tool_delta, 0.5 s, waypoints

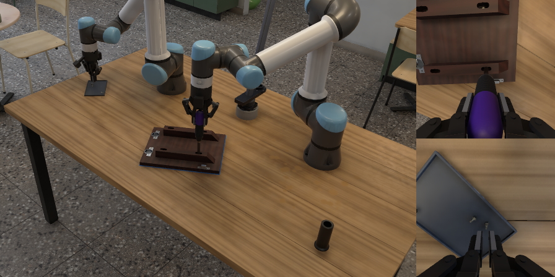R -528 1062 1960, 0 100 1, -77 0 64, 8. L 4 899 1362, -1 100 0, 98 1 -18, 31. Camera 1866, 2 59 81, 100 -4 0

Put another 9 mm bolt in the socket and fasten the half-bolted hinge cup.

R500502513500500499501 L500500505500500500490
